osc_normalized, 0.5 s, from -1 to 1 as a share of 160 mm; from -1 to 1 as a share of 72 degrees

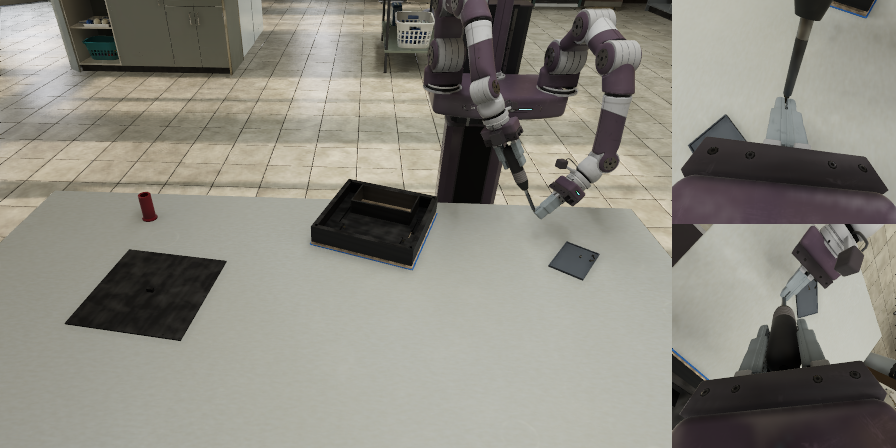R 424 -19 246, 17 49 -86, 48 72 50, 35. L 451 80 96, 21 -69 -69, -97 -7 -22, 2. Base. Camera 1685 -453 877, -82 -5 -56, -6 100 0

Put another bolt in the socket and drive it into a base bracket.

[-0.005, -0.005, -0.003, -0.005, -0.016, 0.028, 0.47, 0.000, -0.001, 0.003, 0.000, 0.000, 0.000, 1.00, 0.000, 0.000, 0.000]
